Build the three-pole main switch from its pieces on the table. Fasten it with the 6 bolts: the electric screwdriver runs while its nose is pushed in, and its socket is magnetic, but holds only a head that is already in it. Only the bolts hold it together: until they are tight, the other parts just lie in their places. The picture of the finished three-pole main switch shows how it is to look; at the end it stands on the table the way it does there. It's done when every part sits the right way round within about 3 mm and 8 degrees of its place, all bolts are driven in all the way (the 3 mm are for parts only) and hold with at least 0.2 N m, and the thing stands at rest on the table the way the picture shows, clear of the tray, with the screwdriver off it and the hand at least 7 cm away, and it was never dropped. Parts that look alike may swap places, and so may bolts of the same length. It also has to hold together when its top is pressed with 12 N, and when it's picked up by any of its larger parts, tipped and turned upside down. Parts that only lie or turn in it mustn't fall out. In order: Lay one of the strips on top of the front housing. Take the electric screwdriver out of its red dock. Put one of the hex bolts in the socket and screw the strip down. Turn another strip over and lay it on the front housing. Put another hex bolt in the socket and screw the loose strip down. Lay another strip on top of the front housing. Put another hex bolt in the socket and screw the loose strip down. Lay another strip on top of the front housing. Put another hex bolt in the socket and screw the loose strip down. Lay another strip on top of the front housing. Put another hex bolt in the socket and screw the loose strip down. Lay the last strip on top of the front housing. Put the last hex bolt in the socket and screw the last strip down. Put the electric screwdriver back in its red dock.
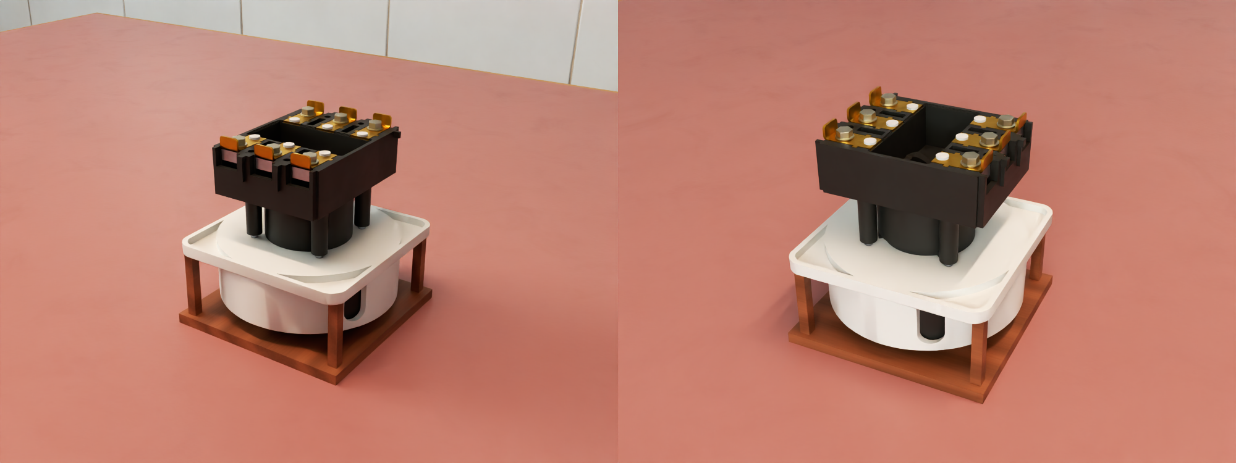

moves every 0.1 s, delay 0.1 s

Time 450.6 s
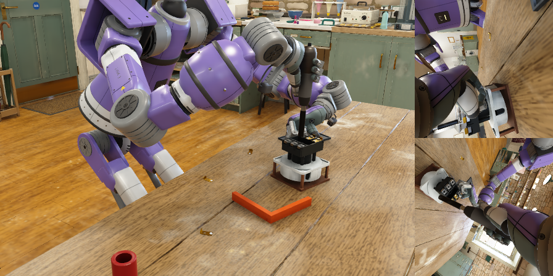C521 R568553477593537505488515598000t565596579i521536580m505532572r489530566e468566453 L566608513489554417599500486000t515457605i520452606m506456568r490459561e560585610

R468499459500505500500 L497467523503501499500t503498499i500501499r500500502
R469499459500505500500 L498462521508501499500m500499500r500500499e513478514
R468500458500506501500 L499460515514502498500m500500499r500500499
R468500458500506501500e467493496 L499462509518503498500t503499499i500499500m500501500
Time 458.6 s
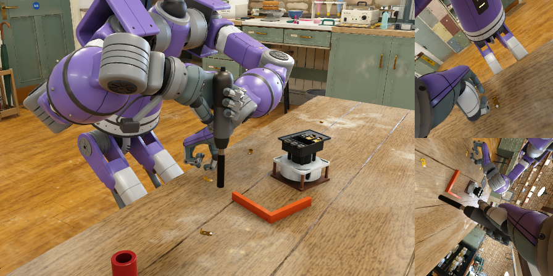C521 R521553413591536479516515598000t565596579i521536580m505532572r489530566e429557447 L499616496499600500585501447003t517466607i518440608m507456574r490460566e549560544

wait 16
L501504502
L503509504
L504513505500499500500
L503515505
L502513503
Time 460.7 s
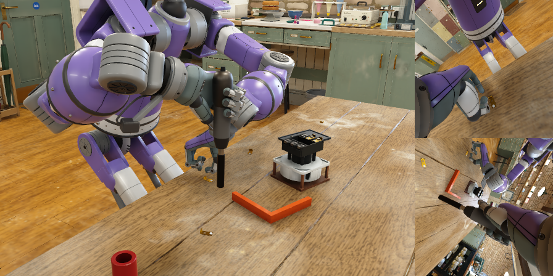C521 R521553413591536479516515598000t565596579i521536580m505532572r489530566e429557447 L500619497499600500585501447003t517466607i518440608m507456574r490460566e550562546

L501511502e497510503
L501508501
L500505500e497509502
hold
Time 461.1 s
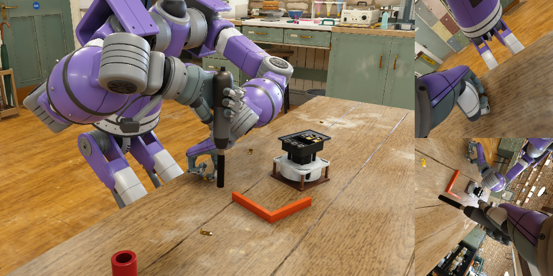C521 R521553413591536479516515598000t565596579i521536580m505532572r489530566e429557447 L500624498498600500585501447003t517466607i518440608m507456574r490460566e549566547

L499501500
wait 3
Lt501501500
hold
hold
L500502501
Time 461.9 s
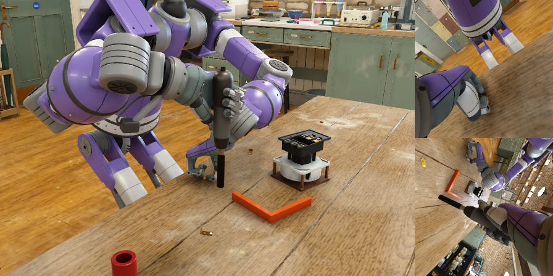C521 R521553413591536479516515598000t565596579i521536580m505532572r489530566e429557447 L500625498499600500585501447003t518466606i518440608m507456574r490460566e549567547

hold
Lt500500501
L501502500t500499501i500502500
Lt500499500
Lt500497499i500503498m500500498r500500498
Lt501496499i501504498m500500497r500500497
Lt500497499m500500497r500500497
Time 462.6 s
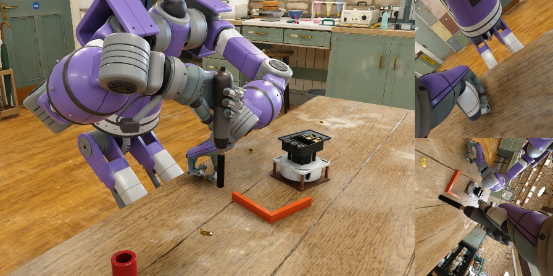C521 R521553413591536479516515598000t565596579i521536580m505532572r489530566e429557447 L500625498499600500585501447000t518464605i518442607m507456573r490460565e548567547

Lt500498500m500500497r500500497
Lt500500501i500500501m500500497r500500497
Lt500499500i500501500m500500497r500500497
Lt500498500i500502500m500500497r500499497
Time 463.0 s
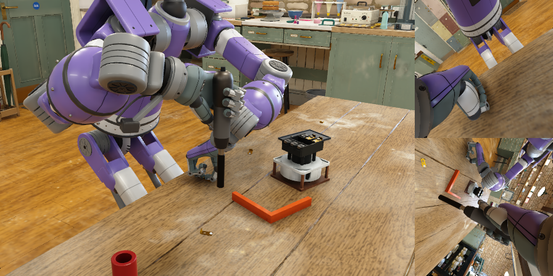C521 R521553413591536479516515598000t565596579i521536580m505532572r489530566e429557447 L500625498499600500585501447000t518461604i519445606m507456569r490460561e548567547

Lm500500497r500499497
Lt500498500i500502500m500500497
Lm500500497r500499498
L500501500t500498500m500499498
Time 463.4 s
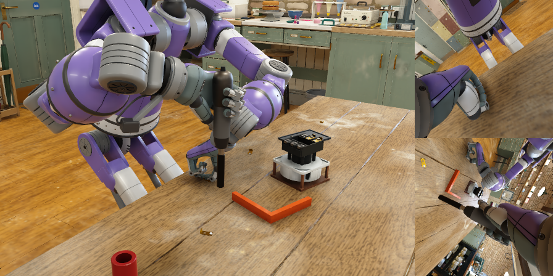C521 R521553413591536479516515598000t565596579i521536580m505532572r489530566e429557447 L500625498499600500585501447000t518460604i519446606m507456565r490459558e548567547

Li500503499r500499499
L500500500r500499499
L501494500t500498499
L503486499500499500500t501497499
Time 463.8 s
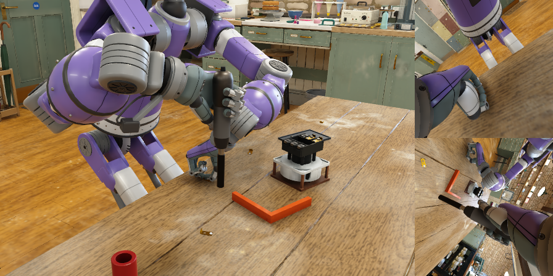C521 R521553413591536479516515598000t565596579i521536580m505532572r489530566e429557447 L500625498499600500585501447000t518460605i519446607m507455563r490457556e549567547

L509478499501496501500
L515473499501492502500
L522471498501487503500
L526471498501483504500t500497499
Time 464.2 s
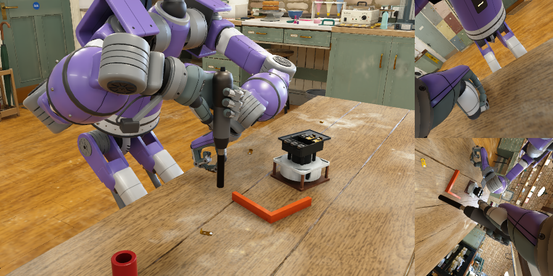C521 R520553413591536479516515598000t565596579i521536580m505532572r489530566e429557447 L504617498497600501588503453000t518460605i519447607m507455563r490457556e552564549

L528472498501481505500
L529474498501481505500
L530477498500481504500i501504498e519490522
L530477497500481504500
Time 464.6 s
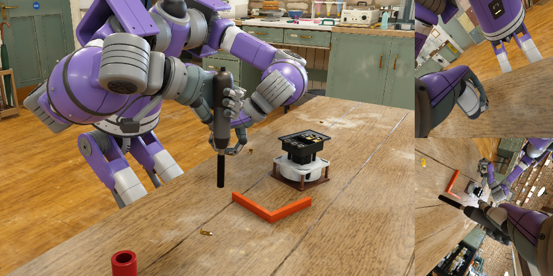C521 R521553413591536479516515598000t565596579i521536580m505532572r489530566e429557447 L515605497491600500597509477000t518459605i519446607m507455563r490457556e561561558

L530479497499481505500
L530482498499481505500
L531484498499480505500
L530486498498480504500
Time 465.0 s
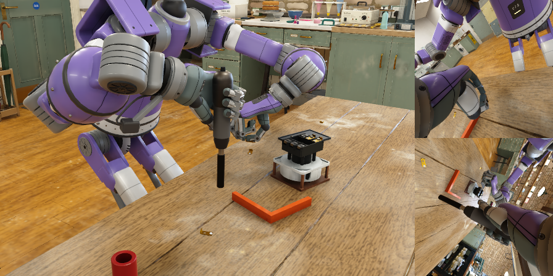C521 R521553413591536479516515598000t565596579i521536580m505532572r489530566e429557447 L528596496485599496599516505000t518459605i519447607m507455563r490457556e567558567

L529488498498481504500
L529490498498481504500e509497522
L528493498498481504500
L528494498497481504500
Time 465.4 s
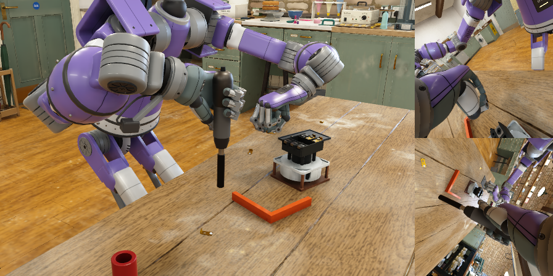C521 R521553413591536479516515598000t565596579i521536580m505532572r489530566e429557447 L540590495481597488592522532000t518459605i519447607m507455563r490457556e571558577

L525498499496482503500
L524501499497482503500
L520505499497484503500
L515509499497488502500
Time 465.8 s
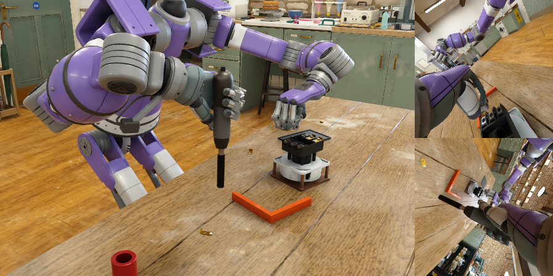C521 R521553413591536479516515598000t565596579i521536580m505532572r489530566e429557447 L552589494480596479578529555000t518459605i519447607m507455563r490457556e573559586

L510511500498493501500
L505512500500497500500e500502504
L502508500
hold
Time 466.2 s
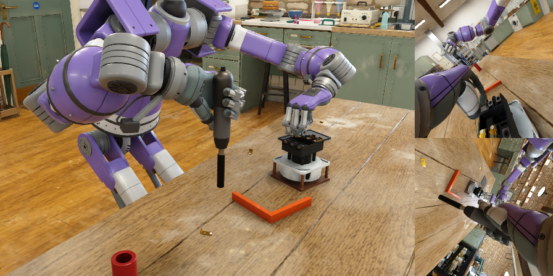C521 R521553413591536479516515598000t565596579i521536580m505532572r489530566e429557447 L556593493481595474571531563000t518459605i519447607m507455563r490457556e573562590

hold
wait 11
Lt501497498
hold
hold
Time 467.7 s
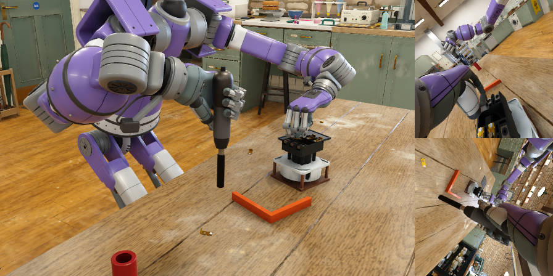C521 R521553413591536479516515598000t565596579i521536580m505532572r489530566e429557447 L556594493481595474571531564000t518460605i519447607m507455563r490457556e573561590

Lt501497499
hold
hold
hold
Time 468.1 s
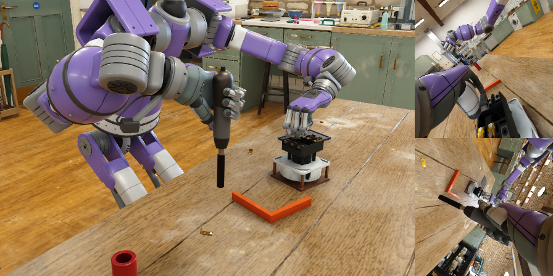C521 R521553413591536479516515598000t565596579i521536580m505532572r489530566e429557447 L556594493481595474571531564000t518459605i519447607m507455563r490457556e573561590

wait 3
L499502500501501502500
L497504500501501504500
L498505500
L500504501
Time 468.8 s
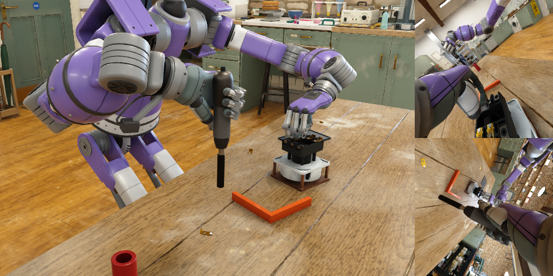C521 R521553413591536479516515598000t565596579i521536580m505532572r489530566e429557447 L556595493478594475570533563000t518459605i519447607m507455563r490457556e573562590

L500502501501500501500
hold
L499501501
L499501501501499500500
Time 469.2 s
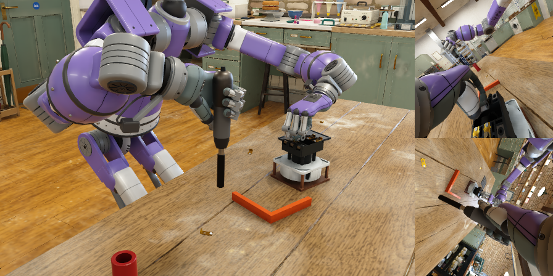C521 R521553413591536479516515598000t565596579i521536580m505532572r489530566e429557447 L556596493477594476570533564000t518459605i519447607m507455563r490457556e573563589

L499501501501498501500
L499500501502499501500
L500501500504501501500
L500501499507502501500
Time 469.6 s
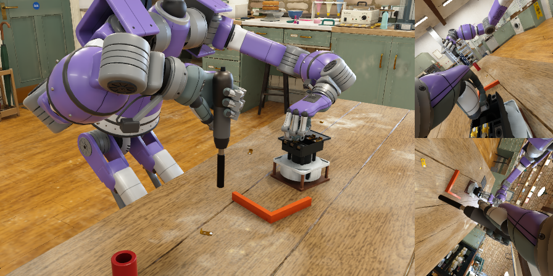C521 R521553413591536479516515598000t565596579i521536580m505532572r489530566e429557447 L555596494476595478568533565000t518459605i519447607m507455563r490457556e573563590

L500502498508502500500
L500502498508502498500
L501502499507502497500
L501501500505501497500
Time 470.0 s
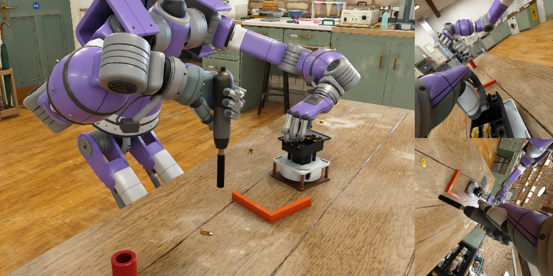C521 R521553413591536479516515598000t565596579i521536580m505532572r489530566e429557447 L555597494476596489571525566000t518459605i519447607m507455563r490457556e573560584

hold
L500500500501500499500
hold
L500501500501500499500
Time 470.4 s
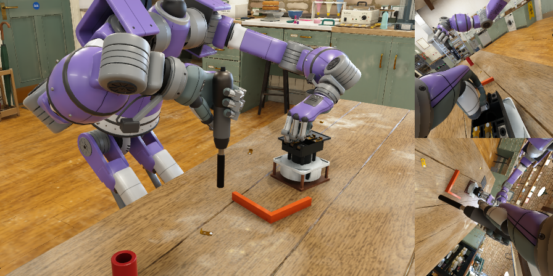C521 R521553413591536479516515598000t565596579i521536580m505532572r489530566e429557447 L556597494479597494572520567000t518459605i519447607m507455563r490457556e573559582

L500501500502500497500
L500501500503500496500
L500501500503499496500
L500501499503498496500
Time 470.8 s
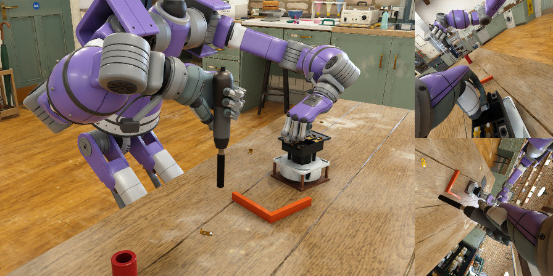C521 R521553413591536479516515598000t565596579i521536580m505532572r489530566e429557447 L556598494482598496572515567000t518459605i519447607m507455563r490457556e573557581

L500501500502499497500
L499501500500502498500
L499500501498504499500
L499500501498505499500
